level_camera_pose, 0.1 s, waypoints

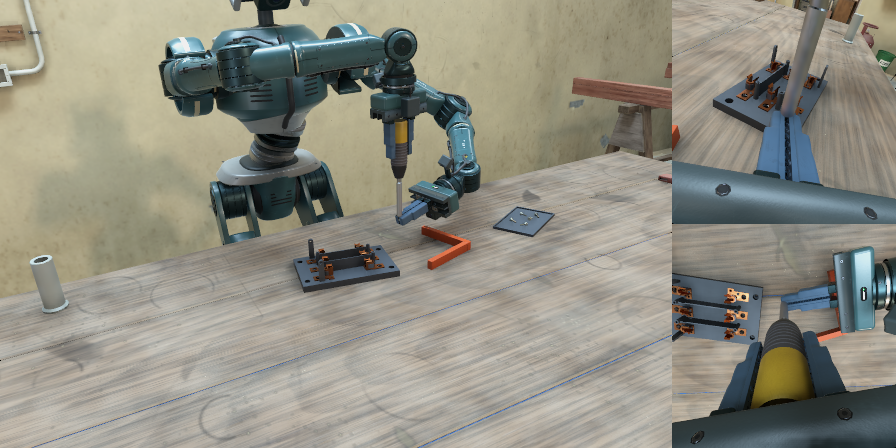R 113 301 1062, 0 100 1, 81 0 58, 35. L 120 458 1069, -79 23 -56, -58 0 82, 2. Base. Camera 529, -2 40 92, 100 6 0
R528575515500600501581500558035 L530614517421523444442500582002 B500500500

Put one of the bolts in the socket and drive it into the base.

R528575516499600500582500557020 L530614517420522444442500582000 B499500500
